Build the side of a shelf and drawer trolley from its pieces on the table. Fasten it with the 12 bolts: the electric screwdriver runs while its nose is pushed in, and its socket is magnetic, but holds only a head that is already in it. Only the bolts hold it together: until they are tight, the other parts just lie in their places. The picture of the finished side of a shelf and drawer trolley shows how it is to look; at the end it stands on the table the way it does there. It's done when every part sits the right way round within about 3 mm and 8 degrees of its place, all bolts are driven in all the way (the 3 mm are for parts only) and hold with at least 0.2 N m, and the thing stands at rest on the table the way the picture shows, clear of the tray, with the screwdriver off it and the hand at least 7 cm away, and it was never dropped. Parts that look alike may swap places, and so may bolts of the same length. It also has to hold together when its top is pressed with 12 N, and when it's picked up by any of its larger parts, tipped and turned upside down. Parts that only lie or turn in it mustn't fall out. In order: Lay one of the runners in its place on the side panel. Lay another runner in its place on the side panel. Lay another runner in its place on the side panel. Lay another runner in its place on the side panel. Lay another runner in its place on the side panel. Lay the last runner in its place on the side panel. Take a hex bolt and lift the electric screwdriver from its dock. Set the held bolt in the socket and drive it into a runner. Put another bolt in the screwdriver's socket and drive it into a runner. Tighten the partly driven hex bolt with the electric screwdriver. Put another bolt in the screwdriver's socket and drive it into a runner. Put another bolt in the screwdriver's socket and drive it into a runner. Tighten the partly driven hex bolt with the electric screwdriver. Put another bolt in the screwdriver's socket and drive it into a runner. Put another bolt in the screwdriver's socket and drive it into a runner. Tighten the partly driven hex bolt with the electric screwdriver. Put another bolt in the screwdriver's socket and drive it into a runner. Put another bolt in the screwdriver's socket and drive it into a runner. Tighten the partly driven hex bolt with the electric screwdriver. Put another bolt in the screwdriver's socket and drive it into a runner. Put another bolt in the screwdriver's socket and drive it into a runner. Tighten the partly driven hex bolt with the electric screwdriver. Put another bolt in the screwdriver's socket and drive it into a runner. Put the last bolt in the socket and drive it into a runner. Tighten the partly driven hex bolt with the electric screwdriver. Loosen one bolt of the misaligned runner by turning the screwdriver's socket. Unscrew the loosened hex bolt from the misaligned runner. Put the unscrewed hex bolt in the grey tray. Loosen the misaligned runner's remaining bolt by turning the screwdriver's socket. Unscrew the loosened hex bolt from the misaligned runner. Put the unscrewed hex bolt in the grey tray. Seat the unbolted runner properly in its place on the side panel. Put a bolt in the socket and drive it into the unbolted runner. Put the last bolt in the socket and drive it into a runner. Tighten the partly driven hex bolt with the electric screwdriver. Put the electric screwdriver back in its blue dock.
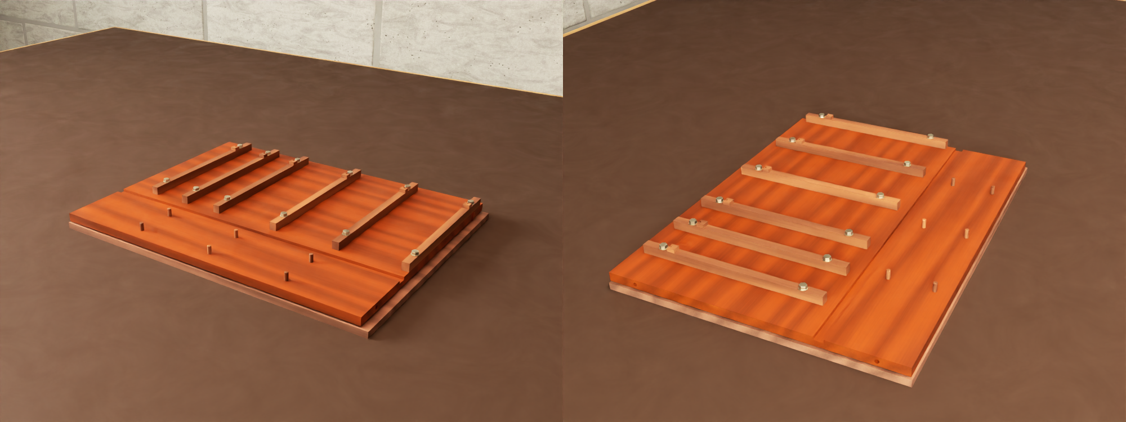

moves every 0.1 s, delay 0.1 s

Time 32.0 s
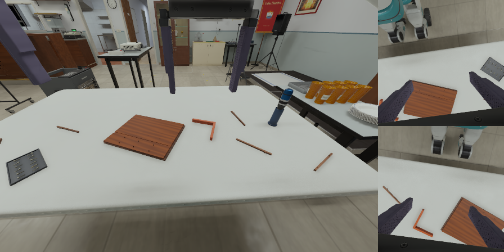C538 R509534319499600501400499490128e568499292 L421519301500600499400500492128e397481234 E497538

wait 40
R500497500 L500497500
R500491500e500491500 L500491500e500491500
R500483500e501482500 L500483500e499482500
R500477500e501476501 L500477500e499476500
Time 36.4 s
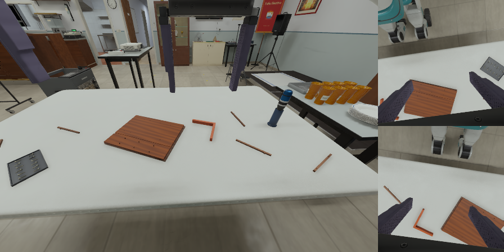C538 R509533319499600501400499490128e568500292 L421519301500600499400500492128e397482234 E497538

R500474500e501473501 L500474500e499473500
R500472500e501471501 L500473500e499471500
R500474500e502472502 L500474500e498470499
R500478500e502476503 L500478500e496473500
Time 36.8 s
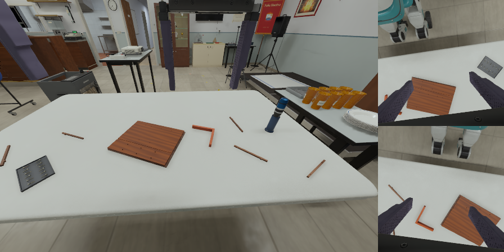C538 R509532319499600501400499490128e567499292 L421517301500600499400500492128e398482235 E497538

R500485500e503482504 L500484500e495479500
R500493500 L500493500
hold
hold
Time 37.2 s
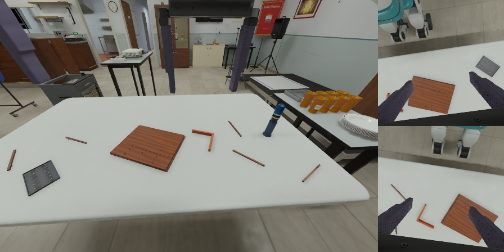C538 R509533319499600501400499490128e568499292 L421519301500600499400500492128e397481235 E497538

hold
hold
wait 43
E502501
E519510
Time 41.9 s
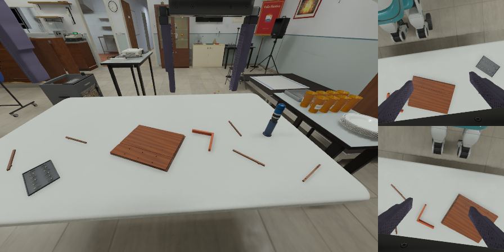C538 R509533319499600501400499490128e568499292 L421519301500600499400500492128e398481235 E497538

E547524
E573538
E583544
E570537
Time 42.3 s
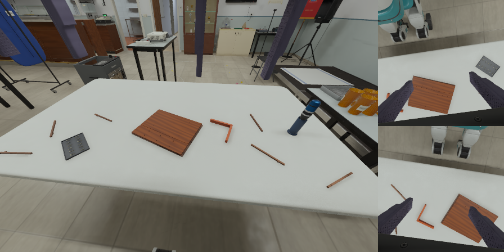C544 R527531316499600501401499511128e579496278 L438516317500600499401500513128e401479257 E509544

hold
hold
hold
hold
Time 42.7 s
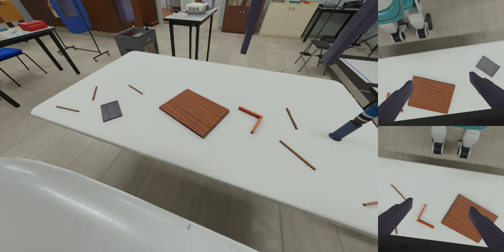C550 R543529311499600501405499530128e587494263 L455514328500600499405500532128e408477276 E520550

hold
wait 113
R498500501 L498500500 B500500506
R495500503500498500500 L494500498500498500500 B500500516
R489500506500497500500 L487500496500497500500 B500500528
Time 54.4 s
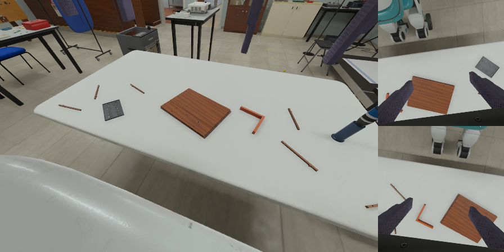C550 R543529311499600501405499530128e587494262 L455514328500600499405500532128e408477277 E520550

R484500507500496500500 L482500494500496500500 B500500539
R482500507500495500500 L481500493500495500500 B500500549
R484500506500495500500 L482500493500495500500 B500500557
R486500506500496500500 L484500493500496500500 B500500564
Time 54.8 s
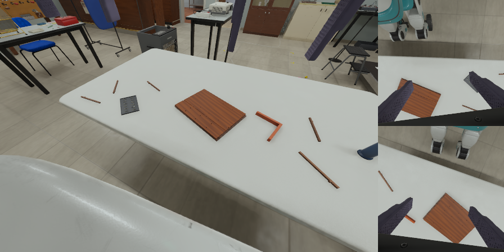C550 R537529314499600500403499523128e582494263 L448514325500600499403500525128e404478275 E520550

R487500505501497500500 L487499494500497500500 B500500570
R489500504501497500500 L489499495500497500500 B500500574
R492500503 L492500496 B500500575
R495500502500499500500 L495500497500499500500 B500500575
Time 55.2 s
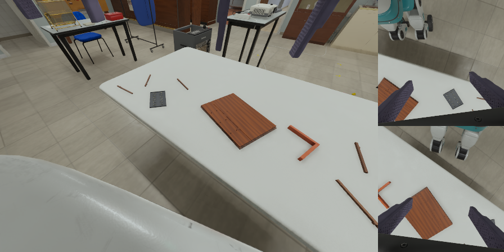C550 R532529316499600501402499518128e577494265 L442514323501600499402501520128e400480273 E520550

B500500574
L500500500 B500500571
R503500499 L503500501 B500500566
R507500498500502500500 L506500503500501501500 B500500560
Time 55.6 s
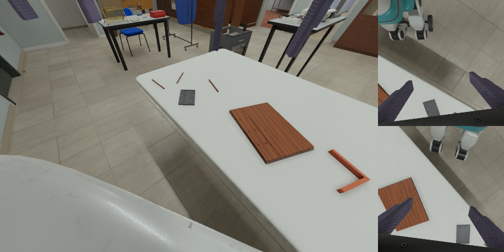C550 R531529316499600500402499518128e575494266 L442514322501600499402501520128e398481272 E520550

R510500497500503500500 L510500504500503501500 B500500552
R511500496500503500500 L513500505500504500500 B500500542
R514500494500504500500 L515499506500504500500 B500500531
R516500493500504500500 L517499507500504500500 B500500520
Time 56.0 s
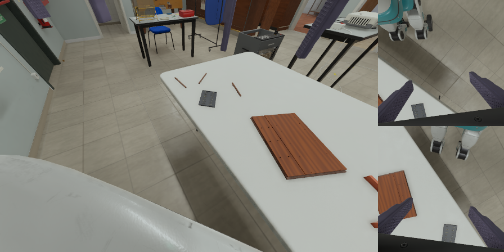C550 R535529315500600500402500522128e578494266 L446514324500600499403501524128e401479273 E520550

R517500493500504500500 L519500507500504500500 B500500509
R516500493500505500500 L518500507500504500500 B507500502
R513500494500504500500 L515500505500504500500 B520500500
R509501498500502501500 L510501505 B535500501
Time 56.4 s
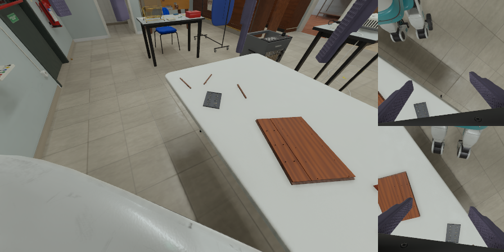C550 R542528312500600501404500529128e584495264 L454514328500600499405500530128e406477275 E520550

R504502501 L505502505 B547500501
L501501503500501500500 B553500501
L500501501 B552500501
B545500501
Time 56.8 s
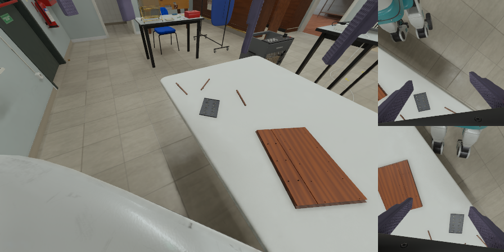C550 R543529311499600501405499530128e586495260 L455514328500600499405500532128e407476273 E520550

R500499499 B534500501
R500499498 L500499498 B519500500
B505500497
R503499496500502499500e504496497 L503498499500501500500 B499500489
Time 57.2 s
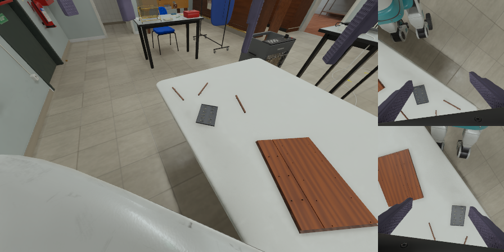C550 R543529311499600501405499530128e587495262 L456515328500600499405500532128e408476275 E520550

R509499494500503500500 L510499501500502500500 B499500476
R516500493500504500500 L519501506500504500500 B500500462
R520501491500505500500 L523501507500506500500e514502514 B501500450
R518499489500505500500 L522499505500505500500e512507521 B501500441
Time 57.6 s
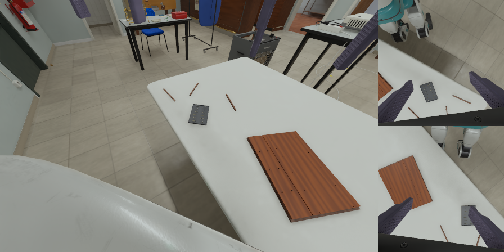C550 R548530308500600501406500535128e590495263 L461515330500600499407501537128e410476276 E520550

R514499490500505500500 L519500504500504500500e509509521 B501500434
R512500492500504500500 L515500503500504500500e507509518 B501500429
R509500494500503500500e508498492 L511500502501503500500e505508514 B501500427
R505500496 L507500501 B501500428
